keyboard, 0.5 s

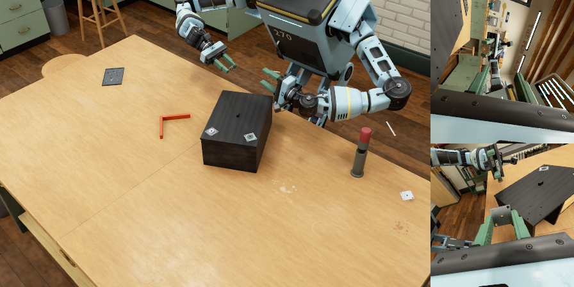R 1 1000 1580, 67 35 -66, -71 5 -70, 36. L 134 964 1445, -70 -17 70, 12 -99 -12, 50. Base. Camera 1210, -4 67 74, 100 6 0

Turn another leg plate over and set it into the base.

R> d74 r33 s78 k13 l10 x10
